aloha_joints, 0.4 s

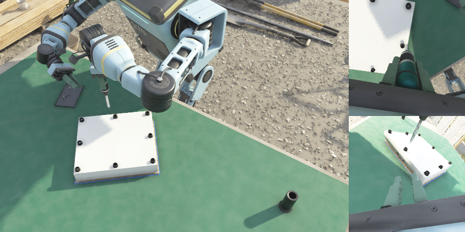R joints 55 46 -48 100 120 -62 63, 428 -109 882, -14 93 -35, 74 33 58, 20. L joints 113 30 -81 120 94 -97 54, 385 86 1010, 1 -1 -100, -60 -80 1, 31. Torso joints 436. Base. Camera 745 915 1819, -43 -49 -76, -76 65 0
[1.973, 0.522, -1.415, 2.103, 1.639, -1.695, 0.941, 0.28, 0.961, 0.801, -0.830, 1.738, 2.093, -1.084, 1.105, 0.18, 0.436, 0.000, 0.000, 0.000]

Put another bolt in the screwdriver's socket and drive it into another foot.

[1.921, 0.591, -1.440, 2.165, 1.587, -1.672, 0.877, 0.00, 1.005, 0.803, -0.824, 1.737, 1.935, -1.236, 0.661, 0.17, 0.436, 0.000, 0.000, 0.000]
